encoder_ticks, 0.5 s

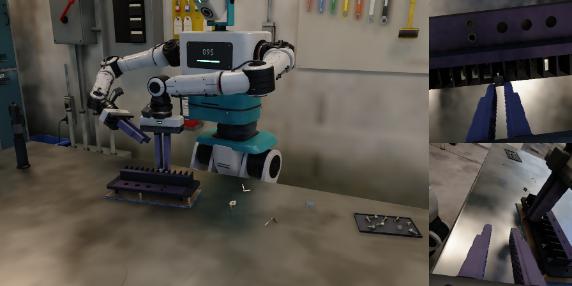R joints 53 71 -78 109 -39 50 -106, 363 -132 118, -5 89 -45, 96 17 23, 28. L joints 83 18 -94 94 -97 84 99, 439 32 73, 0 0 -100, 38 -92 0, 12. Torso joints 336. Base. Camera 1260 807 495, -78 -55 -29, -57 82 0
2647,2858,1164,3289,1600,2622,837,28,2992,2253,982,3114,943,3008,3170,12,336,0,0,2048

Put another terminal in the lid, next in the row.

2647,2858,1164,3289,1600,2622,837,28,2989,2250,980,3107,943,3008,3166,0,336,0,0,2048
